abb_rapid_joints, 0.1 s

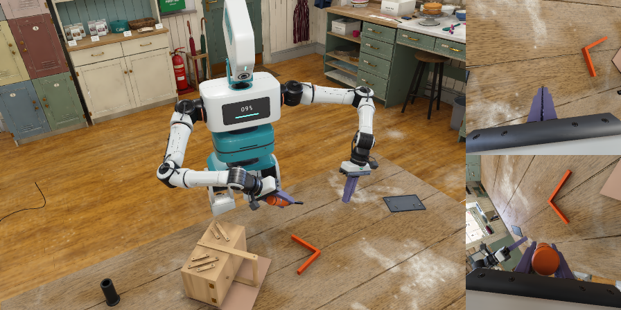R joints 65 25 -60 83 -81 75 -107, 490 39 959, -12 71 -70, -44 -67 -60, 37. L joints 64 75 -76 107 -89 67 42, 440 322 853, 13 -28 -95, 20 -93 31, 2. Torso joints 359. Base. Camera 1455 -338 1854, -82 16 -55, 25 97 -8
T_ROB_R: MoveAbsJ [65.3,24.5,-60.1,83.4,-80.6,74.6,-107.2], vmax, fine, tool0;
T_ROB_R: g_MoveTo 36.9;
T_ROB_L: MoveAbsJ [64.4,74.7,-75.6,106.6,-88.7,66.9,41.6], vmax, fine, tool0;
T_ROB_L: g_MoveTo 1.8;
Set_torso [358.6];
Set_base [0.0,0.0,0.0];

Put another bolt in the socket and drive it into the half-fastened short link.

T_ROB_R: MoveAbsJ [65.3,24.7,-60.1,83.8,-80.7,74.6,-107.1], vmax, fine, tool0;
T_ROB_R: g_MoveTo 0.4;
T_ROB_L: MoveAbsJ [64.1,73.3,-75.0,109.5,-89.6,65.8,31.9], vmax, fine, tool0;
T_ROB_L: g_MoveTo 0.0;
Set_base [-0.1,0.0,0.0];
